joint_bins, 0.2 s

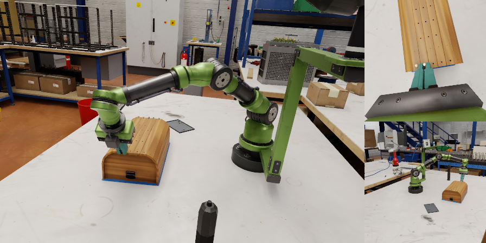R joints -50 55 -19 52 -47 111 -94, 439 268 127, 5 -52 -85, -99 -10 1, 6. Camera 163 890 493, 14 -92 -37, -98 -18 7

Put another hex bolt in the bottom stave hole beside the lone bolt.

128 128 128 128 128 128 128 57
